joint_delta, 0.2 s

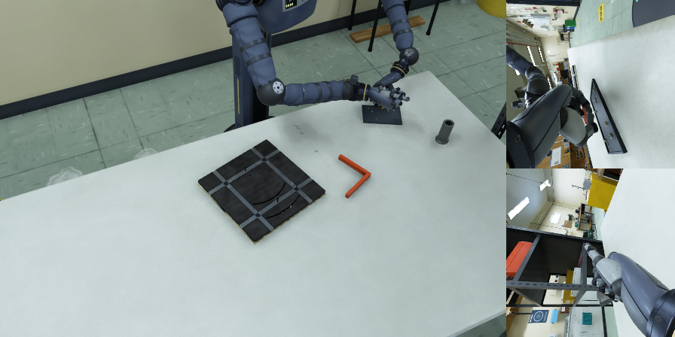R joints 51 13 -95 83 121 48 55, 565 146 214, 35 87 34, 91 -23 -34, 0, tips 65 95 80, 22 33 64, 5 30 59, -12 26 53, -28 40 71. L joints 21 52 -51 89 -58 47 22, 463 179 28, 62 -49 -61, 61 79 0, 0, tips 18 -39 104, 19 -53 105, 7 -43 71, -10 -40 63, -21 -39 57. Torso joints 738. Base. Camera 1246 -1119 1369, -49 41 -77, 64 77 0

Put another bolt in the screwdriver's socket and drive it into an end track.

R505566497585546537433500t499501500i500500498m500502500r501501498l500500497 L519522475543461436611501t500504502i500495502m499500503r500500503l500500502
